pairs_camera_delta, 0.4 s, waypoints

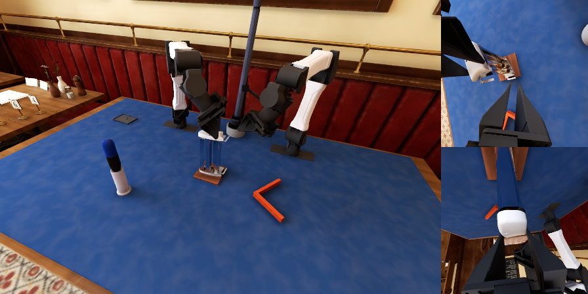R -16 -49 696, 64 67 38, 12 -57 81, 44. L 77 -68 738, -56 64 52, 67 -1 74, 15. Camera 560, 4 -81 -58

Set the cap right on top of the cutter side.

R: position x=+1 y=+1 z=+2 rotation rx=+0.5 ry=+0.2 rz=-0.2 grip=-3 | L: position x=+0 y=+0 z=+0 rotation rx=+0.0 ry=+0.0 rz=+0.1
